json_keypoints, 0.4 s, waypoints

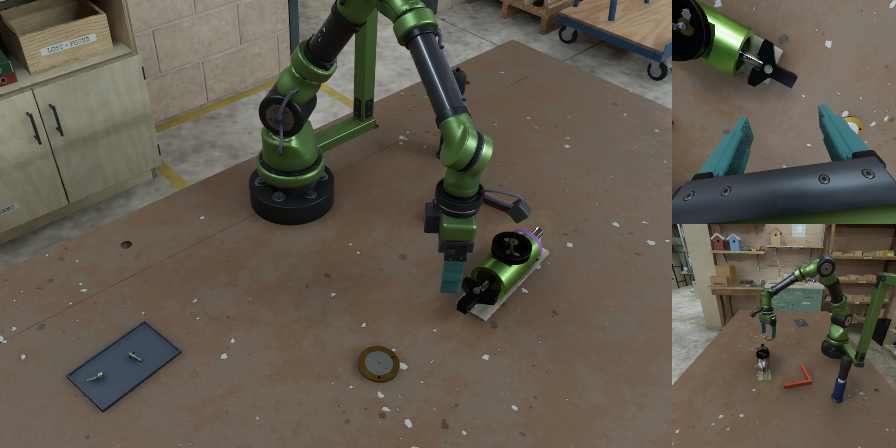R 410 0 117, 0 1 -100, 72 -70 -1, 78. Camera 884 -635 871, -58 49 -65, 65 76 0
{"arm": {"points": [410.2, -0.5, 237.3, 374.8, 34.3, 117.6, 444.6, -33.9, 116.9]}}

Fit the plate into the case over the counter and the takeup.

{"arm": {"points": [414.8, -99.9, 210.4, 399.6, -53.0, 90.6, 430.1, -145.7, 90.2]}}
